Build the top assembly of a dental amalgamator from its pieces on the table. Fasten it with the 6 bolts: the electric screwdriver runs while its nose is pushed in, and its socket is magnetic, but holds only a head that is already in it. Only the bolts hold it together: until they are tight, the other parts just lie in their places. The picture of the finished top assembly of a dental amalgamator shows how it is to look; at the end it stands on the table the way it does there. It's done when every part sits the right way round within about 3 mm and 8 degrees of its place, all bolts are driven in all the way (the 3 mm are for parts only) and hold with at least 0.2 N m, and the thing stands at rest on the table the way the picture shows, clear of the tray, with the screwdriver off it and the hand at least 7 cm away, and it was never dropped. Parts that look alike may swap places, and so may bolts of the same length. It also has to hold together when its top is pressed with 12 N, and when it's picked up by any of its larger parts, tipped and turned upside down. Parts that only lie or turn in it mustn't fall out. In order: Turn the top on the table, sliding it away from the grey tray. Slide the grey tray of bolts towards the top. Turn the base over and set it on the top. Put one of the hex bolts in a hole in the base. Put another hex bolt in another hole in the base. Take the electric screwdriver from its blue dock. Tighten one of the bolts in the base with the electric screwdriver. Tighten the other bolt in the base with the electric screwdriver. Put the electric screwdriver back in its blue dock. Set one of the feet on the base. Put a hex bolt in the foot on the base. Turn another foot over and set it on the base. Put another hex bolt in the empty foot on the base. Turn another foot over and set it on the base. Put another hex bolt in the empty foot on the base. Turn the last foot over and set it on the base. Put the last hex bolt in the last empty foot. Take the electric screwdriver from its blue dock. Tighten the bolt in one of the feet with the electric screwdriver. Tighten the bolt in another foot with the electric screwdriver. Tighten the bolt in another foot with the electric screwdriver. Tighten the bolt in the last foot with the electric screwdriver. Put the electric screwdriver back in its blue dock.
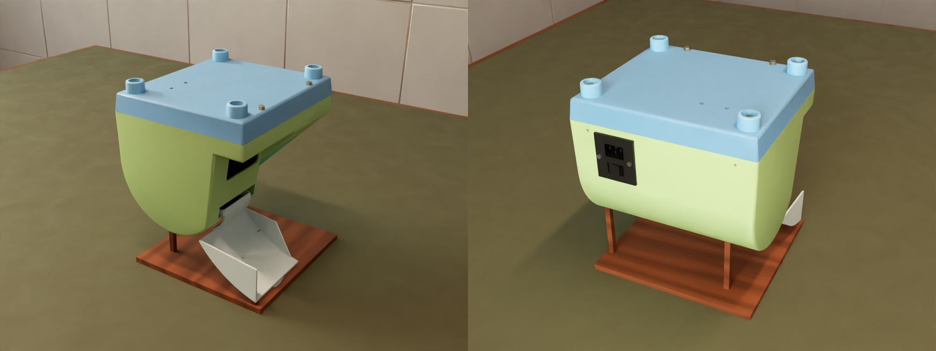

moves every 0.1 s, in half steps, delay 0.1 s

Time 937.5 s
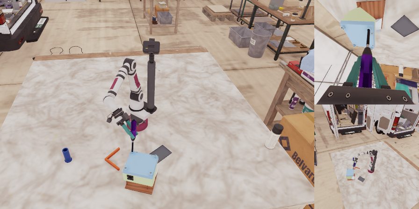C538 R478742483561565455542523588030

R505504515484500503500
R505504515486498504500
R502500514490498502500
R501498511490500502500
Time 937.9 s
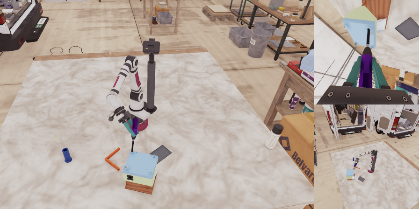C538 R479742486559560446541535584030

R501496506494498501500
R501490502496498502500
R499480494500500500500
R496470482504500498500
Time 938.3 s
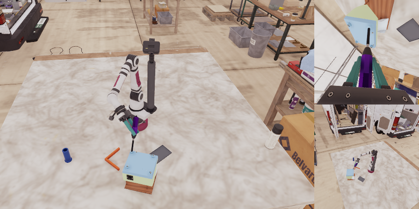C538 R479741488559558444540540583030

R491468460512500497500
R485472439518500496500
R483482429522502494500
R480488428521502493500
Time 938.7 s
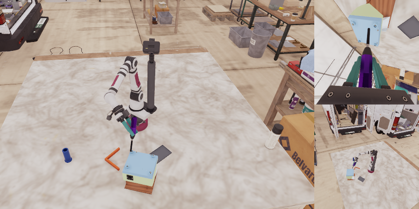C538 R477736480560562450540532586030

R480492428519502493500
R484494431517502494500
R486498436515502495500
R488498440515502495500
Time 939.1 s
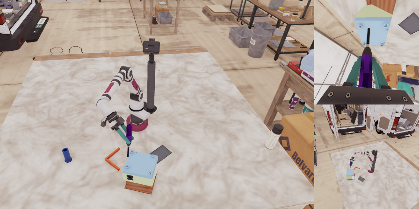C538 R473734464562567460541515590030

R489498448513502494500
R490498454511500495500
R491500462509500496500
R493500470505502497500
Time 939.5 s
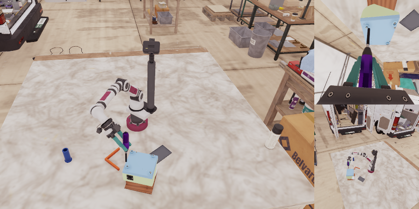C538 R471734453564569468541504591030

R496500478504502498500
R499500483
R499502487
R498502492
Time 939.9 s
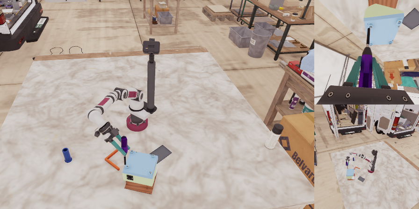C538 R470734448565570470542500591030

R497502495
hold
hold
hold
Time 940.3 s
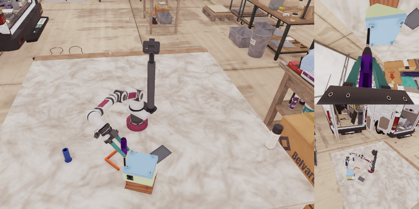C538 R469735447565570470542500591030

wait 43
R503498503
R506500504
R507500506
R506500508
R509500509
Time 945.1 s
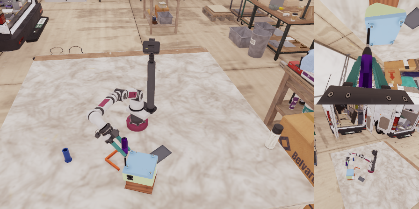C538 R471735447565570470542500591030

R511500510502500499500
R512500512
R510502513
R512502512
